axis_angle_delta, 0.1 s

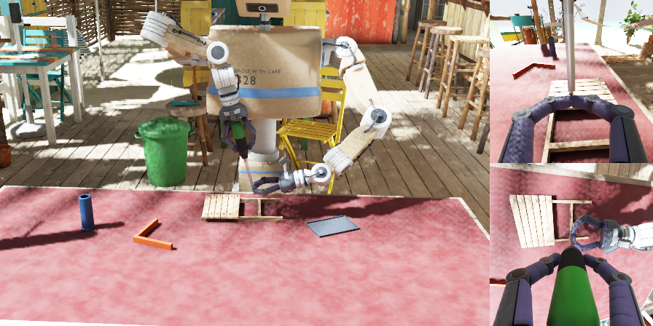R 347 -64 244, 4 25 -97, 1 97 25, 28, tips 0 -22 145, 0 22 146. L 350 -32 97, -1 -97 -24, -100 1 0, 0, tips 0 6 130, 0 -5 130. Base. Camera 1938 18 828, -93 -4 -37, -5 100 0

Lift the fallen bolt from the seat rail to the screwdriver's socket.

right position: 0.0 0.0 -0.1; gripper: 1.3; thumb: 0.0 2.6 -1.2; index: 0.0 -3.9 -2.1
left thumb: 0.0 -0.2 0.0; index: 0.0 0.6 -0.4
